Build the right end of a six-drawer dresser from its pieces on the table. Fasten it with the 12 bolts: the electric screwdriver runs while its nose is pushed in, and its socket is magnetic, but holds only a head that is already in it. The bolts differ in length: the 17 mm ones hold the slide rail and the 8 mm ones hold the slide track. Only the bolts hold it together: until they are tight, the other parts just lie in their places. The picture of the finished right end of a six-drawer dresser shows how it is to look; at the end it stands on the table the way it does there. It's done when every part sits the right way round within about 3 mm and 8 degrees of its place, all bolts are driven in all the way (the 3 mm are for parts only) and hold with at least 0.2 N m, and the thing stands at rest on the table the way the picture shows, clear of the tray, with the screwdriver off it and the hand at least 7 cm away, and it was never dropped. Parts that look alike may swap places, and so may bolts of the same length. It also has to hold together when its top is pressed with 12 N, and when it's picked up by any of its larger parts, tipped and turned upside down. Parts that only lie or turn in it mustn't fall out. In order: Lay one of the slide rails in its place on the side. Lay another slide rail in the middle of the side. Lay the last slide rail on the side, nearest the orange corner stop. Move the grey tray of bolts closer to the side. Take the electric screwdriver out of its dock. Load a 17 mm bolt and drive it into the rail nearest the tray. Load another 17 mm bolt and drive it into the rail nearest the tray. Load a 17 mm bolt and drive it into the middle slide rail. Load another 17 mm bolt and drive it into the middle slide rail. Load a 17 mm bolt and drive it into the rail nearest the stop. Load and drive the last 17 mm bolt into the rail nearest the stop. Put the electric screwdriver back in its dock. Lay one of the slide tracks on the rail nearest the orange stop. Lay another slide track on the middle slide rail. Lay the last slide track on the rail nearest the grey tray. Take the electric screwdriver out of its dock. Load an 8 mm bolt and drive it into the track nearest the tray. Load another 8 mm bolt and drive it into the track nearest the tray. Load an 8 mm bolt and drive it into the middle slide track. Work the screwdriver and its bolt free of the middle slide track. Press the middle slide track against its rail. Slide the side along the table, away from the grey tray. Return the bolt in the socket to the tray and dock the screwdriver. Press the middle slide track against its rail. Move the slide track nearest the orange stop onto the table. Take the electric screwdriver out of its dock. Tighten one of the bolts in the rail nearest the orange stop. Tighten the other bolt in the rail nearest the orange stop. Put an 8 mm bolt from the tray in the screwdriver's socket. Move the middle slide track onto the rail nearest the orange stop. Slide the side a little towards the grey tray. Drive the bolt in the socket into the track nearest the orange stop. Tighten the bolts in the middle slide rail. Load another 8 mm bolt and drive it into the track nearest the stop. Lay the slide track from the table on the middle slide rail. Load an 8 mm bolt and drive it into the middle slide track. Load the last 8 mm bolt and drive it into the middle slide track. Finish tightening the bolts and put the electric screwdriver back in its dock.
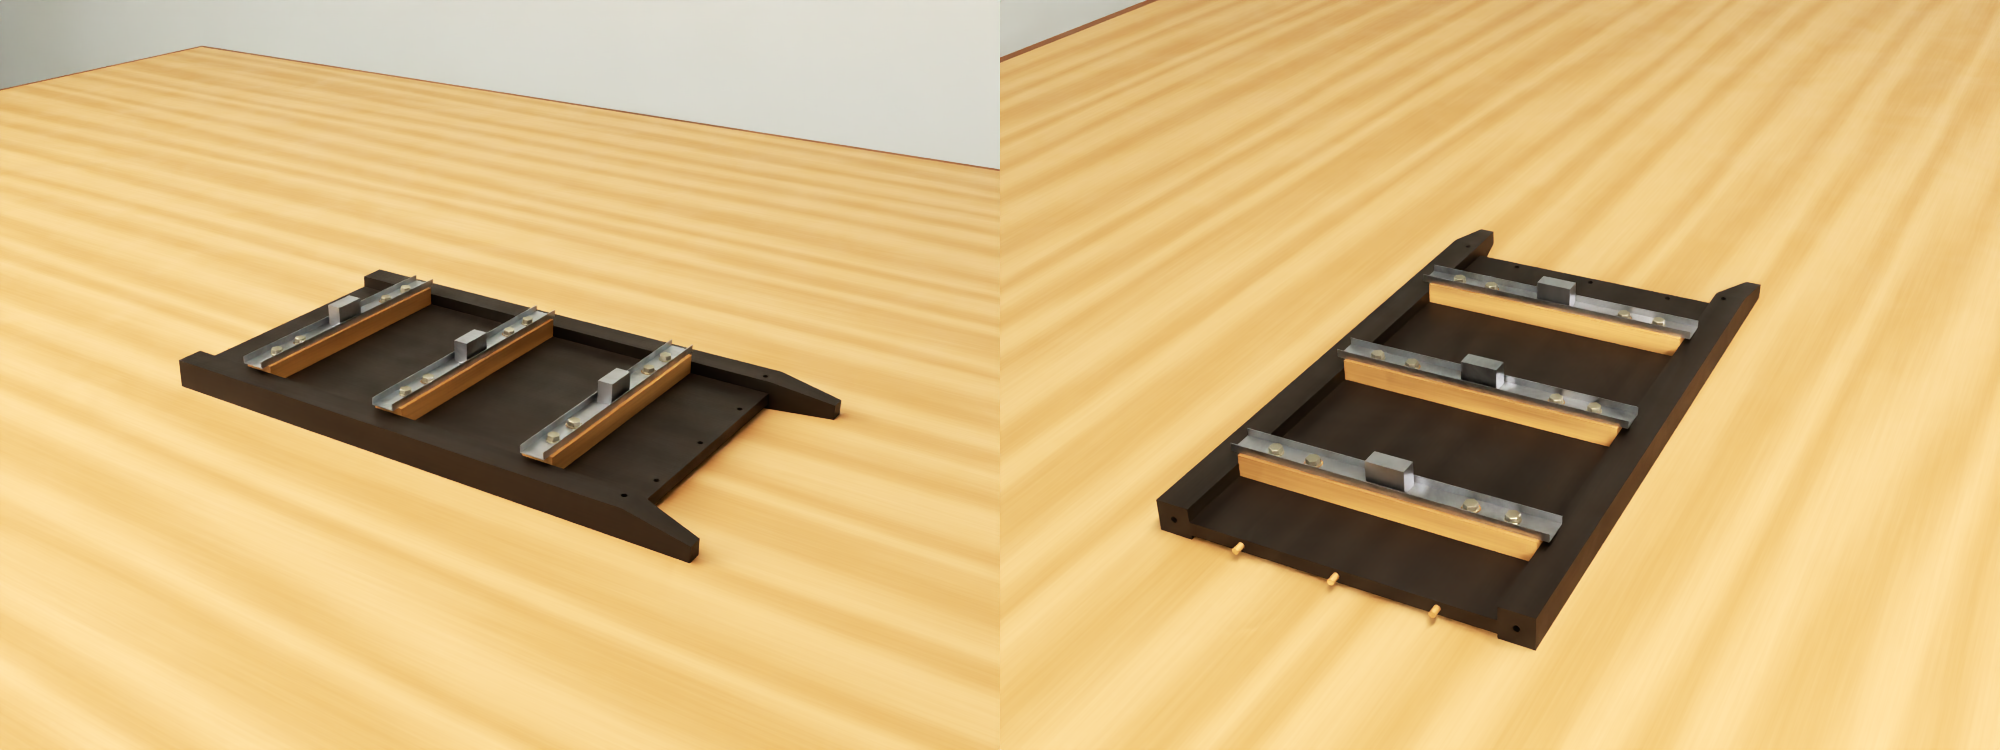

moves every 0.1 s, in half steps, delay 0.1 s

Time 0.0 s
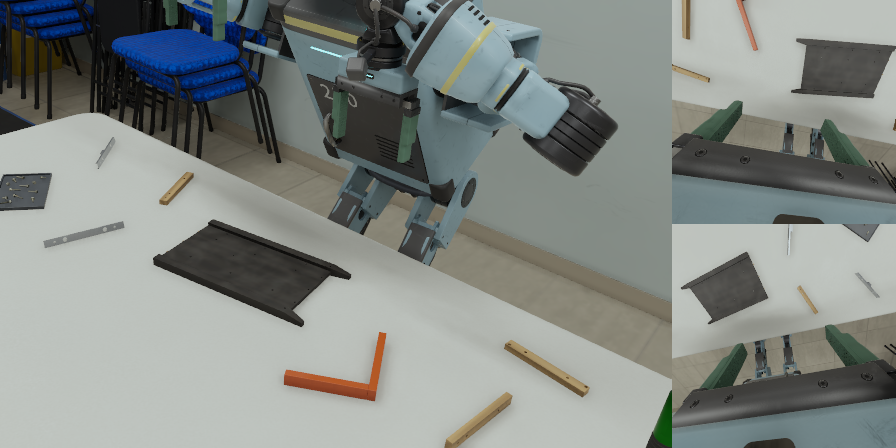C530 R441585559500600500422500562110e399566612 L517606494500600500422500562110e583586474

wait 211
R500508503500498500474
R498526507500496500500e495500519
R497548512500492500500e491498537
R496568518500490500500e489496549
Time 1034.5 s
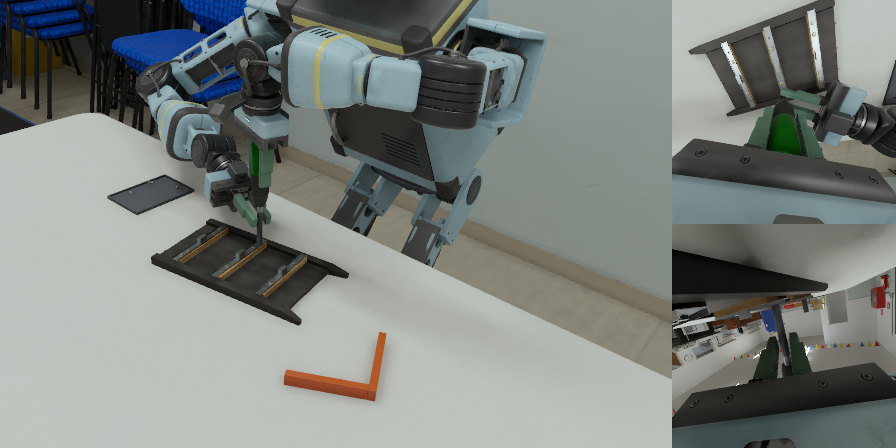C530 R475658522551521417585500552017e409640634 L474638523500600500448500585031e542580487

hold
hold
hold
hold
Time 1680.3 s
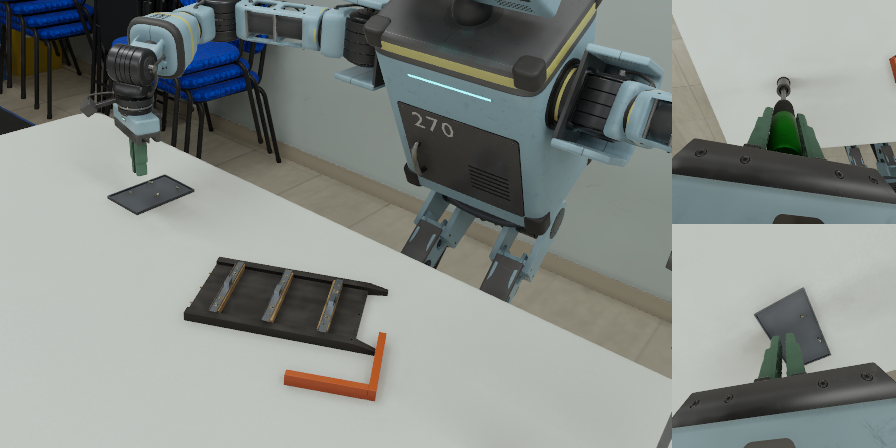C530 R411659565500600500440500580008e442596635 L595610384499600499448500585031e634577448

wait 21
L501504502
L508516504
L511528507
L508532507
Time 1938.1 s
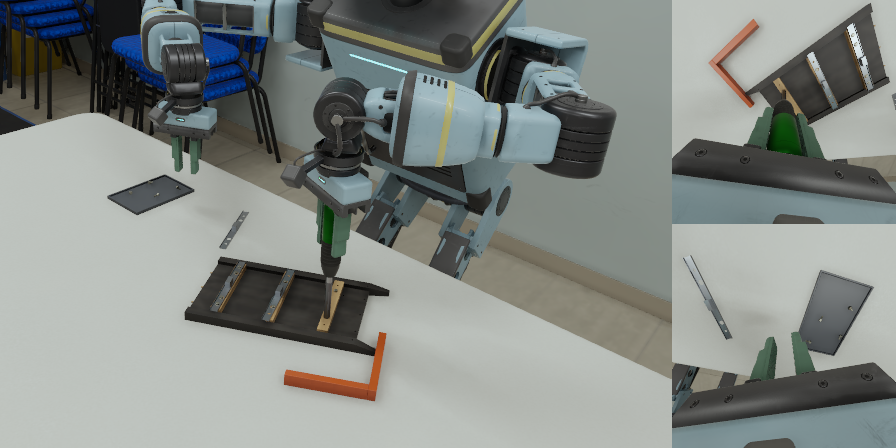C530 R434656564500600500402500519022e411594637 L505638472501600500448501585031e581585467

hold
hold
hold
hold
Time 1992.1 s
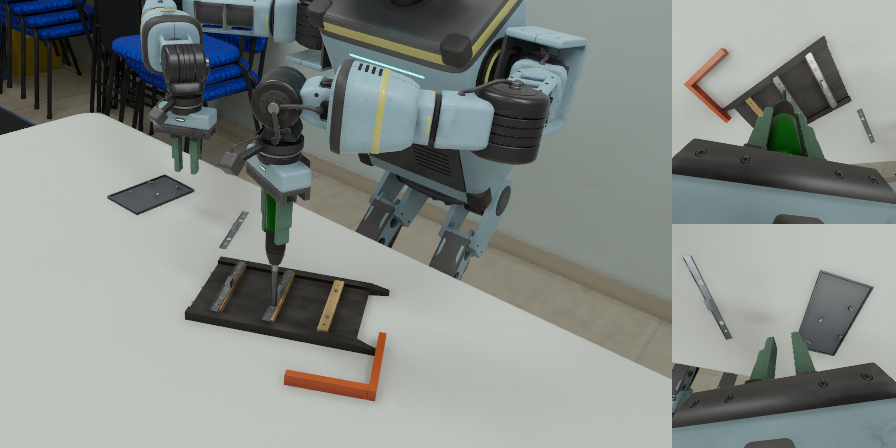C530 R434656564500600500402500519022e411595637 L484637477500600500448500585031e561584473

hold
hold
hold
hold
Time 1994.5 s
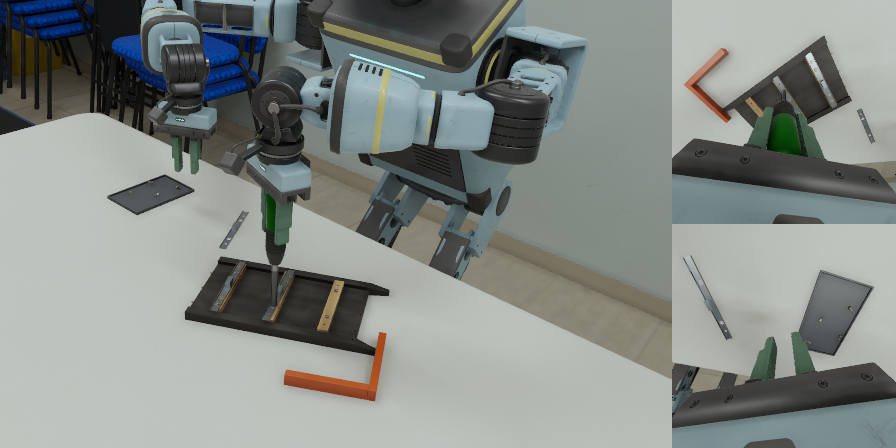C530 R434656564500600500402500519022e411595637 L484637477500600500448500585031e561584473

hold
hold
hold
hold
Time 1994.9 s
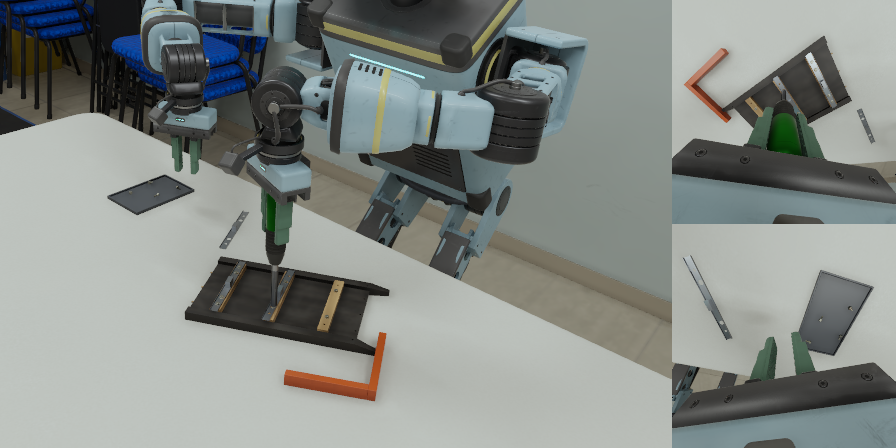C530 R434656564500600500402500519022e411595637 L484637477500600500448500585031e561584473

hold
hold
hold
hold
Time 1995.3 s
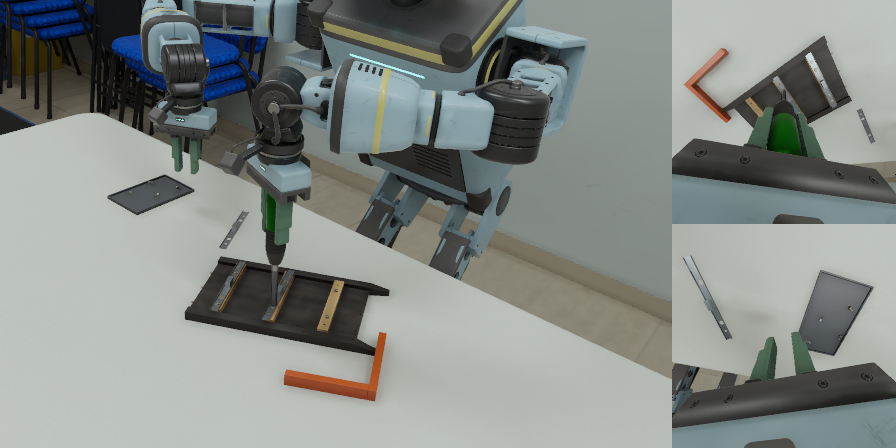C530 R434656564500600500402500519022e411595637 L484637477500600500448500585031e561584473

hold
hold
hold
hold
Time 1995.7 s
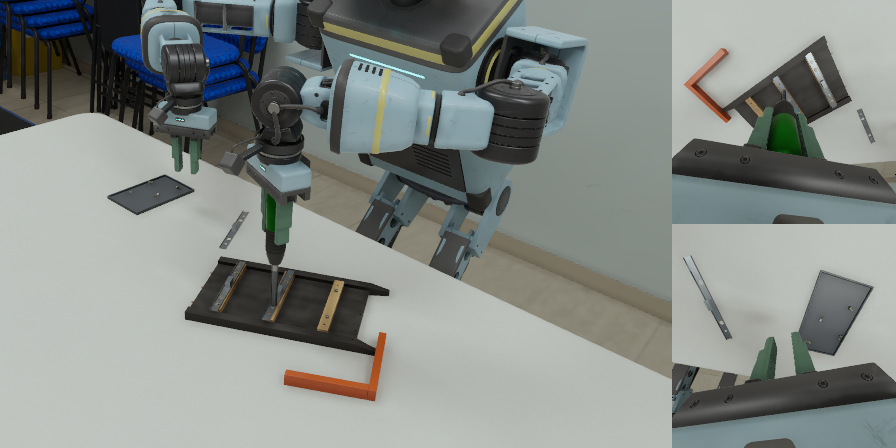C530 R434656564500600500402500519022e411595637 L484637477500600500448500585031e561584473

hold
hold
hold
hold
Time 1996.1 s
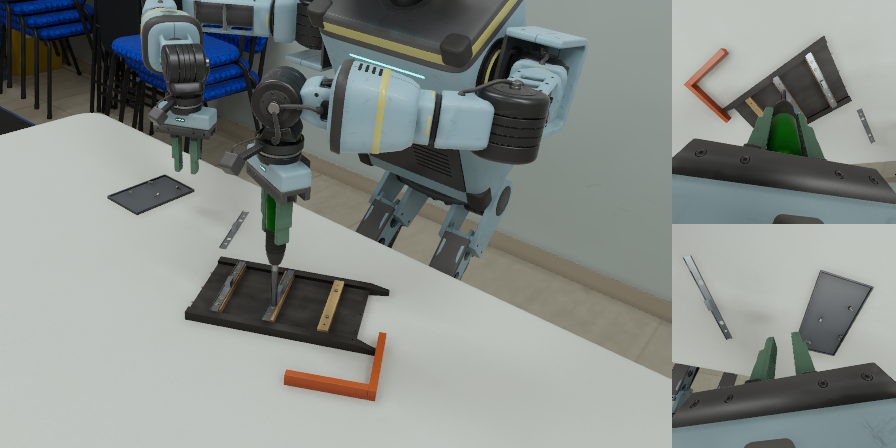C530 R434656564500600500402500519022e411595637 L484637477500600500448500585031e561584473

hold
hold
hold
hold
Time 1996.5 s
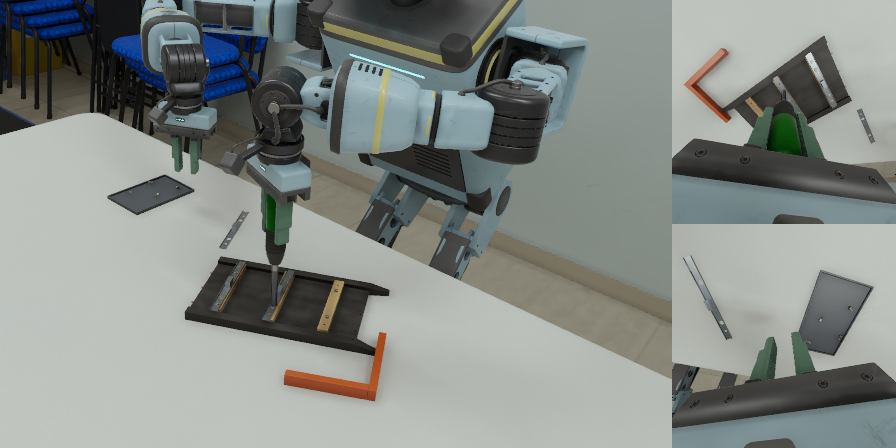C530 R434656564500600500402500519022e411595637 L484637477500600500448500585031e561584473

hold
hold
hold
hold
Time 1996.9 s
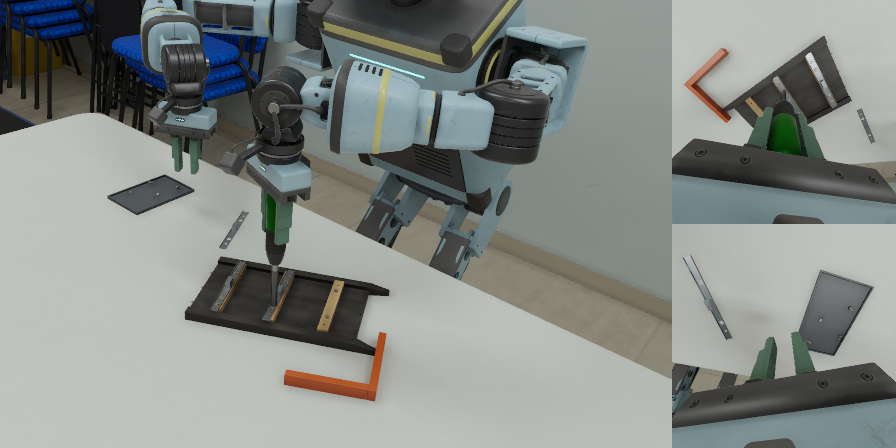C530 R434656564500600500402500519022e411595637 L484637477500600500448500585031e561584473

hold
hold
hold
hold
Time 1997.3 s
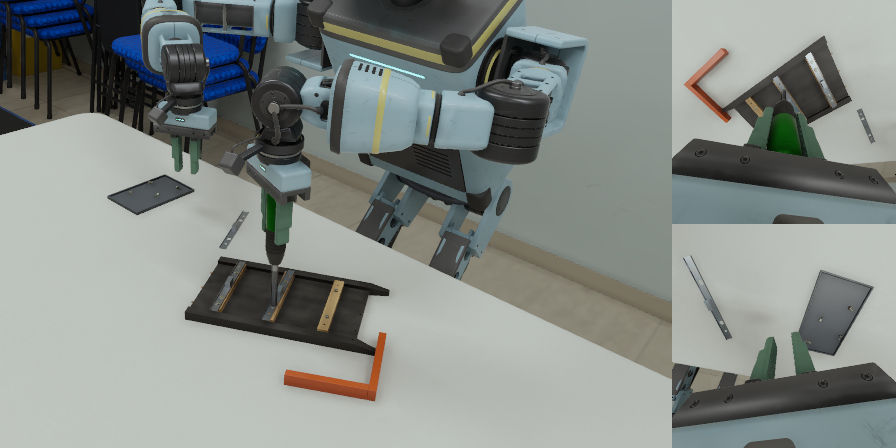C530 R434656564500600500402500519022e411595637 L484637477500600500448500585031e561584473

hold
hold
hold
hold
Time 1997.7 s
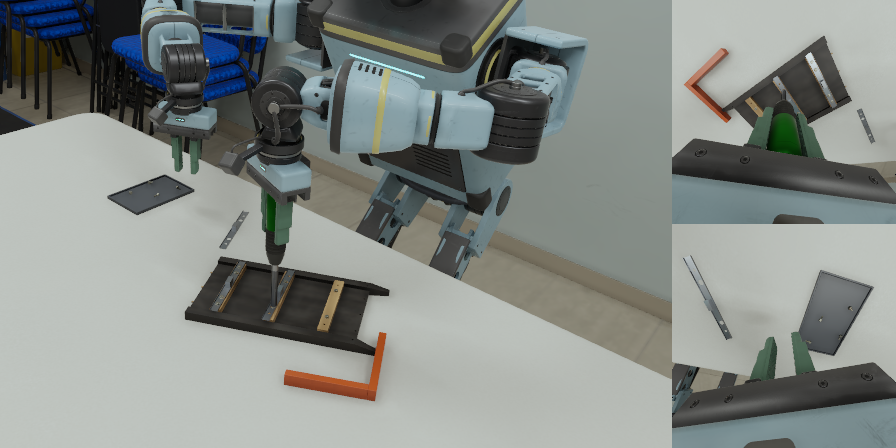C530 R434656564500600500402500519022e411595637 L484637477500600500448500585031e561584473

hold
hold
hold
L499502498
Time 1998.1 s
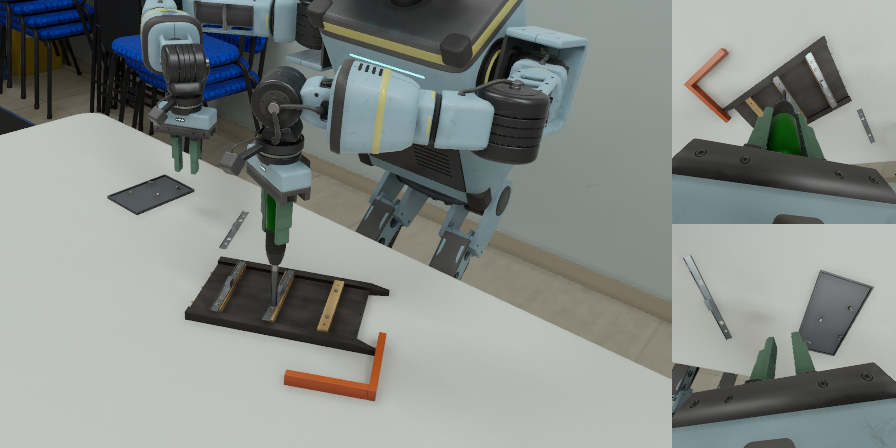C530 R434656564500600500402500519022e411595637 L484637477500600500448500585031e561584473

L496502498
hold
hold
hold
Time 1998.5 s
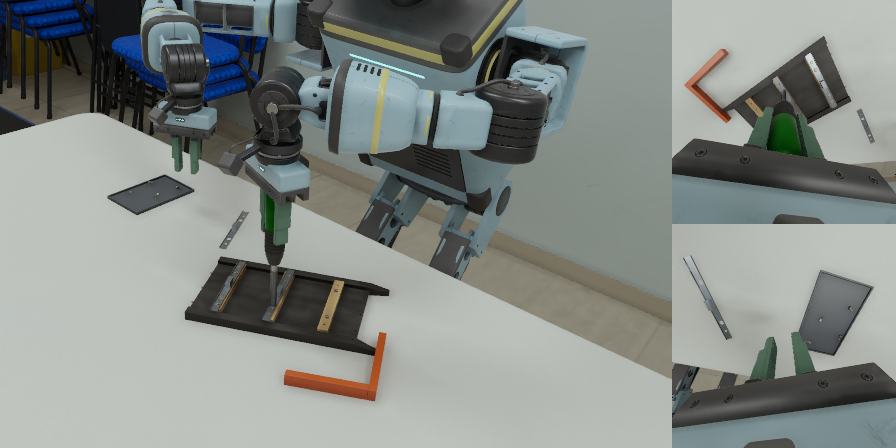C530 R434656564500600500402500519022e411595637 L483637476500600500448500585031e560584473

hold
hold
hold
hold
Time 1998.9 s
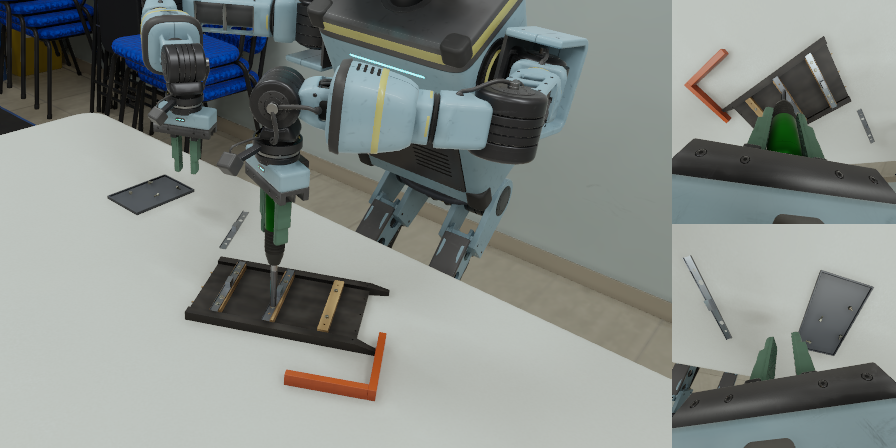C530 R434656564500600500402500519022e411595637 L483637476500600500448500585031e560584473

hold
hold
hold
hold
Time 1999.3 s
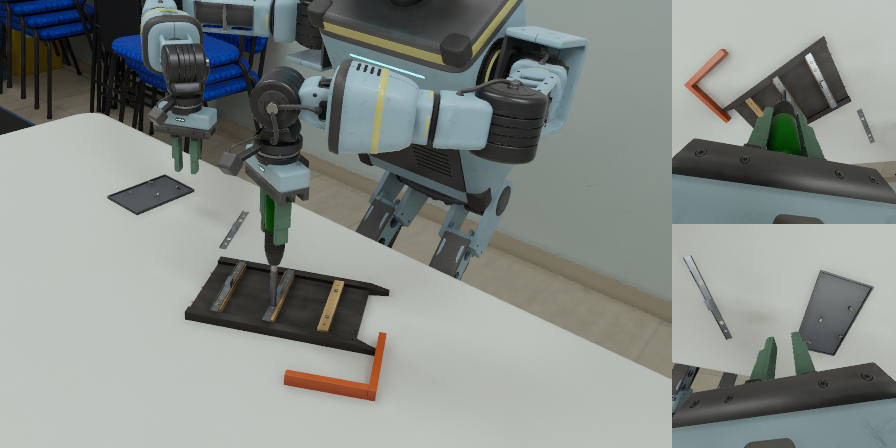C530 R434656564500600500402500519022e411595637 L483637476500600500448500585031e560584473

hold
hold
hold
hold
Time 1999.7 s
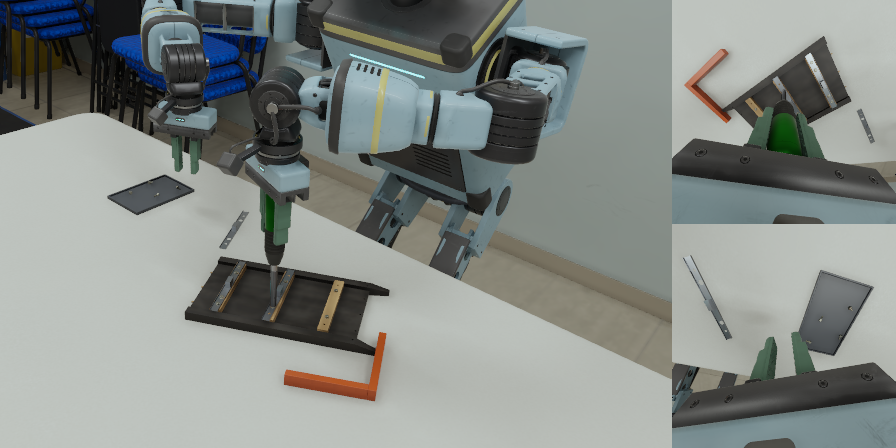C530 R434656564500600500402500519022e411595637 L483637476500600500448500585031e560584473

hold
hold
hold
hold
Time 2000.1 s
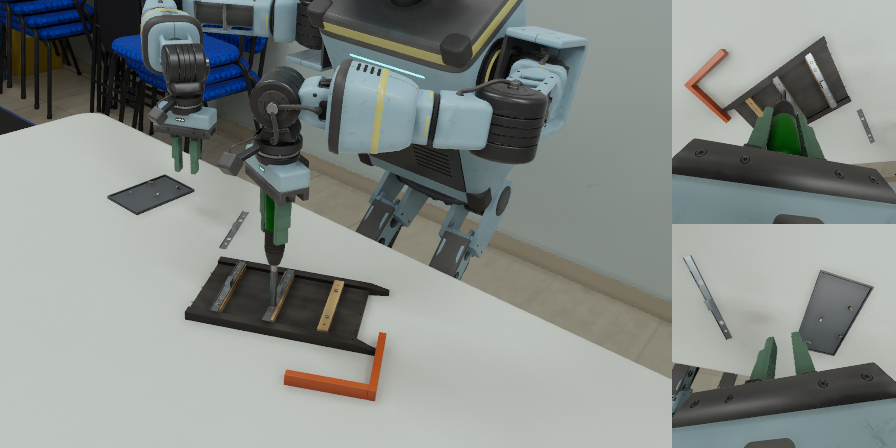C530 R434656564500600500402500519022e411595637 L483637476500600500448500585031e560584473

hold
hold
hold
hold
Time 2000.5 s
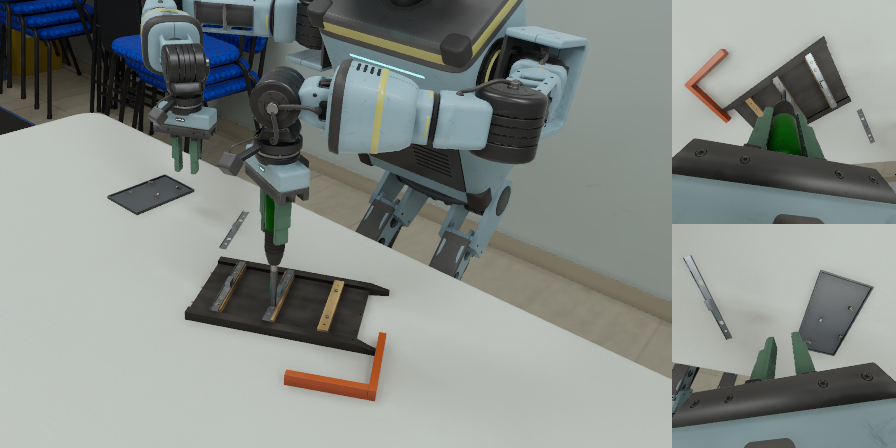C530 R434656564500600500402500519022e411595637 L483637476500600500448500585031e560584473

hold
hold
hold
hold
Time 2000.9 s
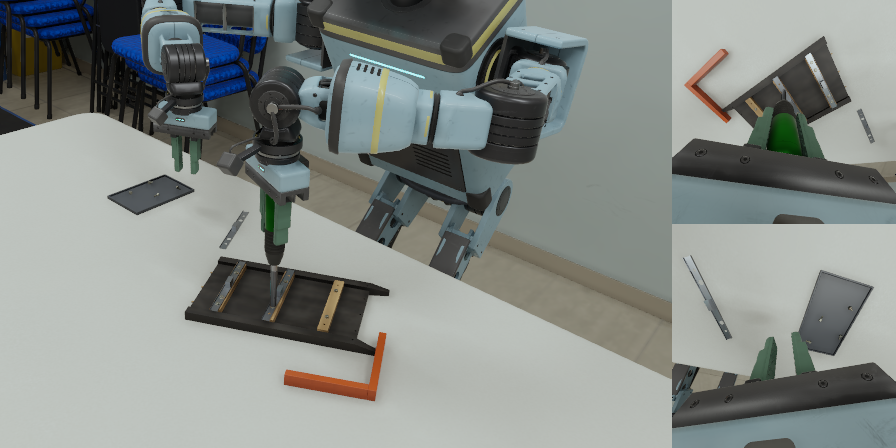C530 R434656564500600500402500519022e411595637 L483637476500600500448500585031e560584473

hold
hold
hold
hold
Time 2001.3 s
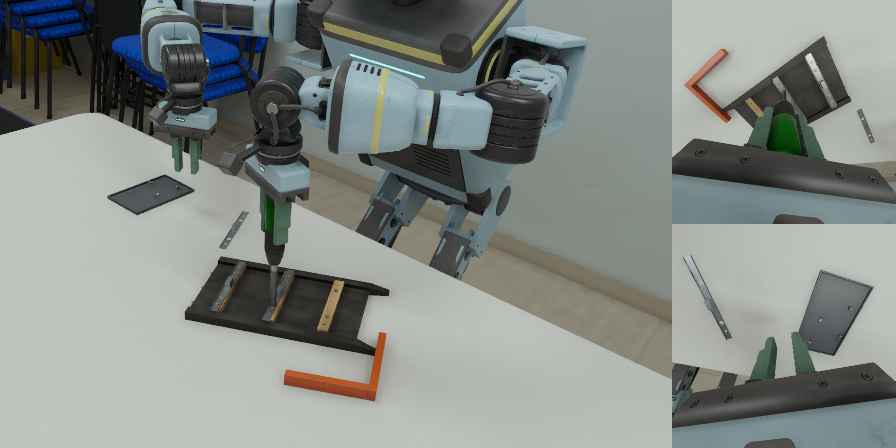C530 R434656564500600500402500519022e411595637 L483637476500600500448500585031e560584473

hold
hold
hold
hold
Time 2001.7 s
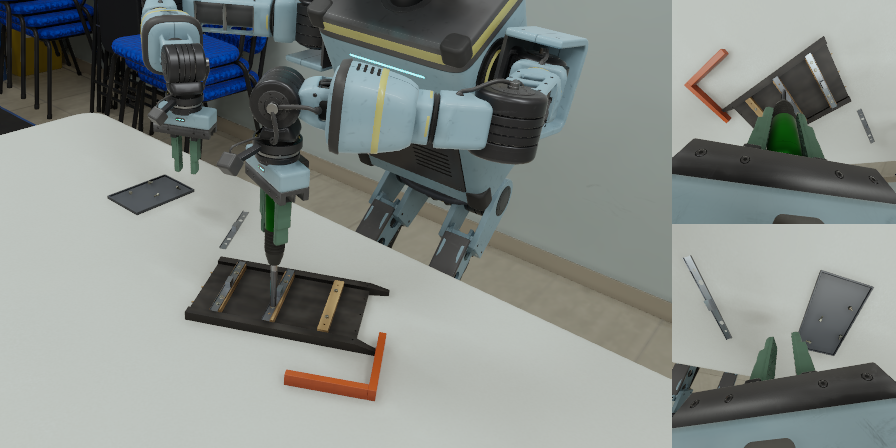C530 R434656564500600500402500519022e411595637 L483637476500600500448500585031e560584473

hold
hold
hold
hold
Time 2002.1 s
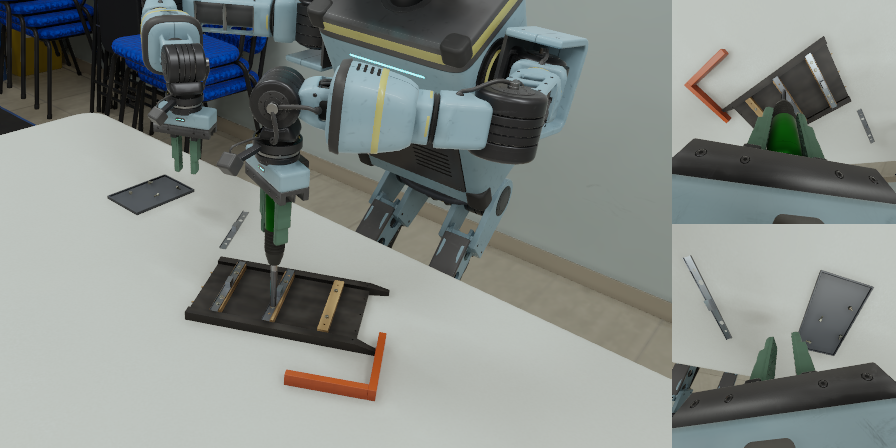C530 R434656564500600500402500519022e411595637 L483637476500600500448500585031e560584473

hold
hold
hold
hold
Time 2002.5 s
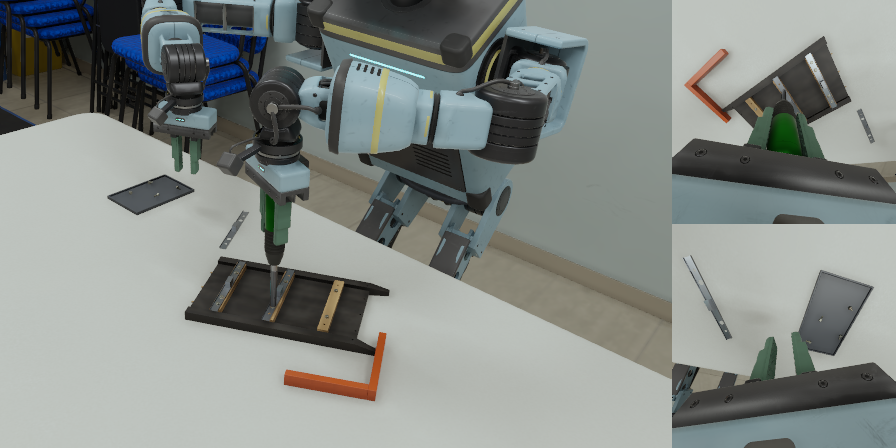C530 R434656564500600500402500519022e411595637 L483637476500600500448500585031e560584473

hold
hold
hold
hold
